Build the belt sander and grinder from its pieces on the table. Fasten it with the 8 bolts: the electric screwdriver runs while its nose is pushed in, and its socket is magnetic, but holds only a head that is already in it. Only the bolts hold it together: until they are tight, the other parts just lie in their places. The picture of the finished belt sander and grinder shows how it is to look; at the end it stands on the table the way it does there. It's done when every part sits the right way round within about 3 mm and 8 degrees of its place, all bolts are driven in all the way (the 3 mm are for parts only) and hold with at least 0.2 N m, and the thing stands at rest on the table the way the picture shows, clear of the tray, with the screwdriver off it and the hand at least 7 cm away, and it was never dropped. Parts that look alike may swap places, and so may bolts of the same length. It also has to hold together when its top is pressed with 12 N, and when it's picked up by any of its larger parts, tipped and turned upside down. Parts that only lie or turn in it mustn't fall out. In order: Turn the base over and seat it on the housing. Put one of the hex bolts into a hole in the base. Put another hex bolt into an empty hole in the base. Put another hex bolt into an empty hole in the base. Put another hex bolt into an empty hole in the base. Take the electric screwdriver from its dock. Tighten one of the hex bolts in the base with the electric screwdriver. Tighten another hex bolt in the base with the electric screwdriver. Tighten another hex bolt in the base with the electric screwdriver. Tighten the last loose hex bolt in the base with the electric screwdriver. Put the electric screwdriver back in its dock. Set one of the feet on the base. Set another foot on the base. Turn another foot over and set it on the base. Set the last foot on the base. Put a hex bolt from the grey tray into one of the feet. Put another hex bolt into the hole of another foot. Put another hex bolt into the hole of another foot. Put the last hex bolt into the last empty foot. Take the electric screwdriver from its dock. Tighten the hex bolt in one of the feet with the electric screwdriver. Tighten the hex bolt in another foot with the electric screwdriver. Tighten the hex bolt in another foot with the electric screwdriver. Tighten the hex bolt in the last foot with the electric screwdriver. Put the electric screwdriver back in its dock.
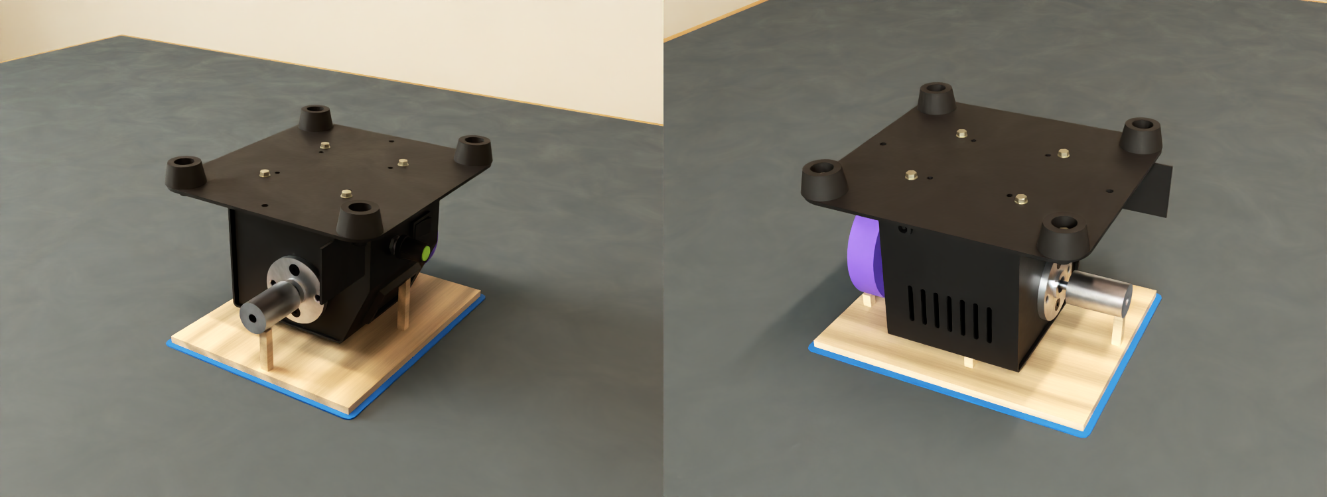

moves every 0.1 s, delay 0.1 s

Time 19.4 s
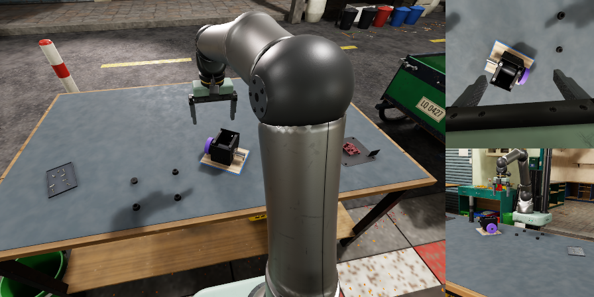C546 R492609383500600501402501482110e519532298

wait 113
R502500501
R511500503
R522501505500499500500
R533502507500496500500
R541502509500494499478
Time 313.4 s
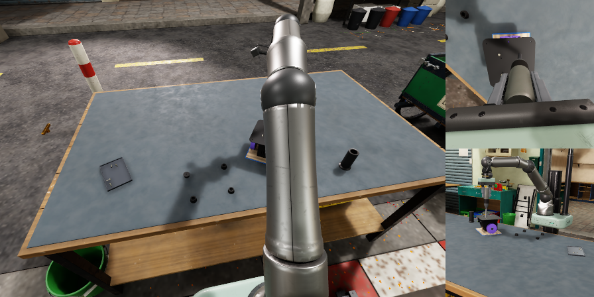C546 R547612423500600500533500594036e530557334

hold
R500505501
hold
R500506500
hold
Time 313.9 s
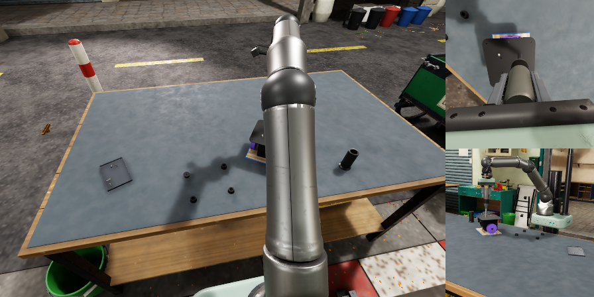C546 R547613423500600500533500594036e530557334

hold
hold
R500506501
hold
hold
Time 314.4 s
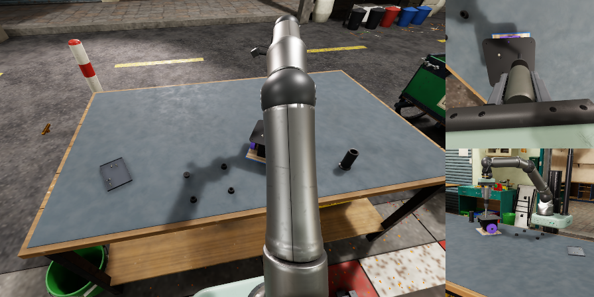C546 R547613424500600500533500594036e530557334

hold
R499506500
hold
hold
hold
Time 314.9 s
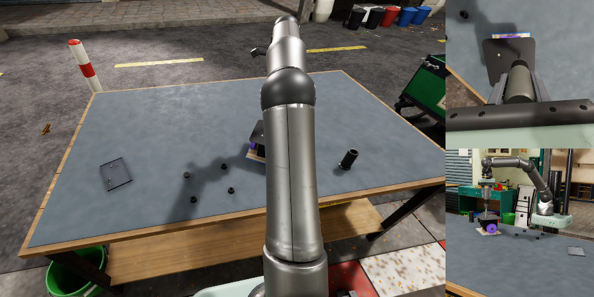C546 R547613423500600500533500594036e530557334

hold
hold
hold
hold
hold
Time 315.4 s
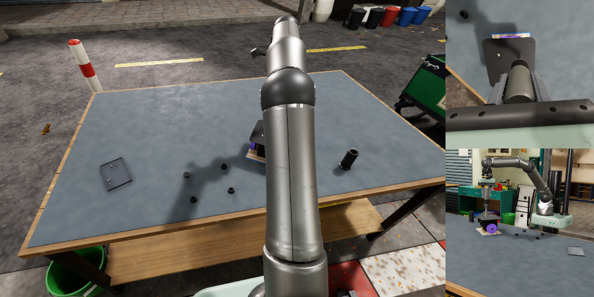C546 R547613423500600500533500594036e530557334

R500506500
hold
hold
hold
hold
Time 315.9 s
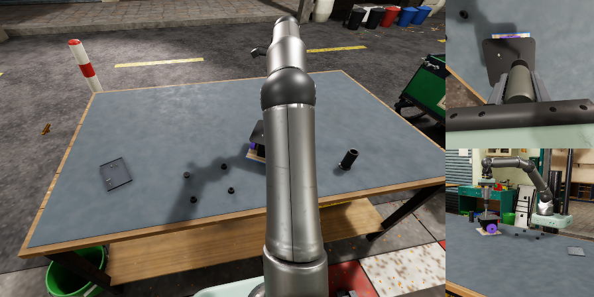C546 R547613423500600500533500594036e530557334

hold
hold
hold
hold
hold
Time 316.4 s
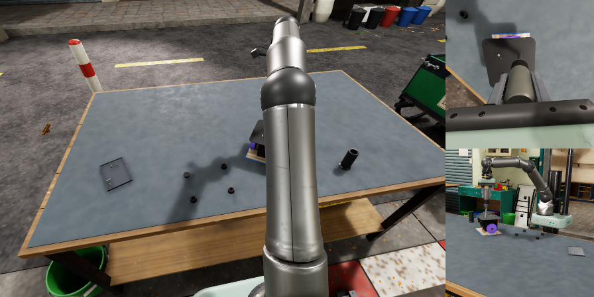C546 R547613423500600500533500594036e530557334

hold
hold
R500505501
hold
hold
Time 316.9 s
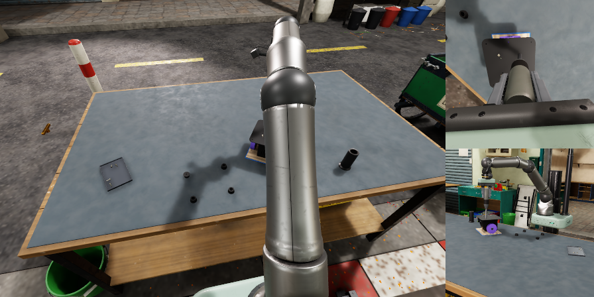C546 R547614423500600500533500594036e530557334

R500506500
hold
hold
hold
hold
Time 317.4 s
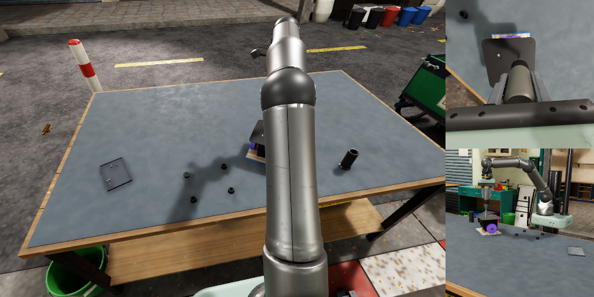C546 R547614423500600500533500594036e530557334

hold
hold
hold
hold
hold
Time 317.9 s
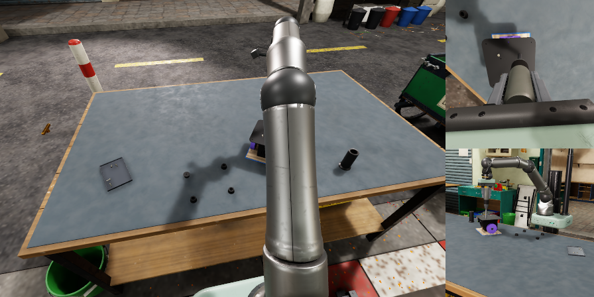C546 R547614423500600500533500594036e530557334

hold
R500506500
hold
hold
hold
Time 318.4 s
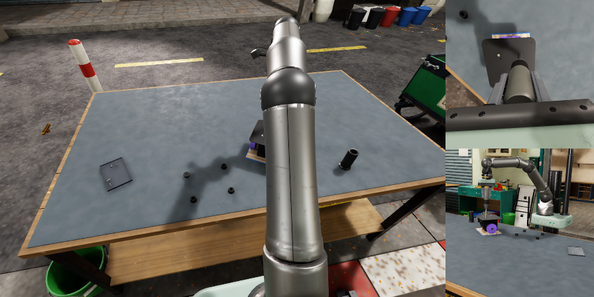C546 R547614423500600500533500594036e530557334

hold
hold
hold
hold
hold
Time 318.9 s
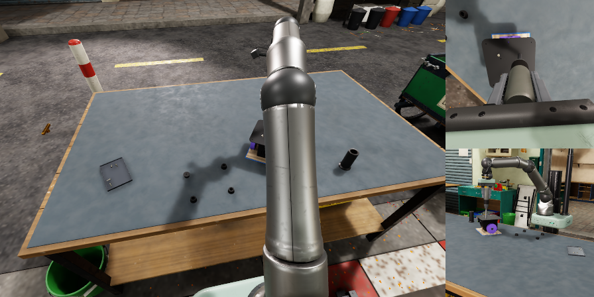C546 R547614423500600500533500594036e530557334

hold
hold
hold
hold
hold
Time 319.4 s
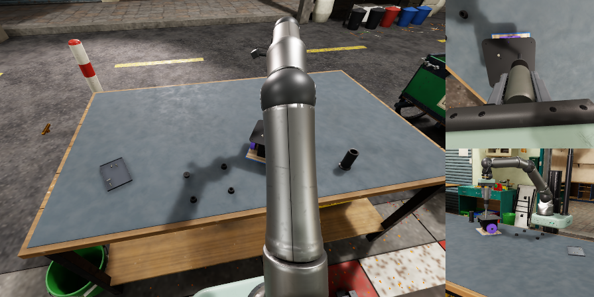C546 R547614423500600500533500594036e530557334

hold
hold
hold
hold
hold
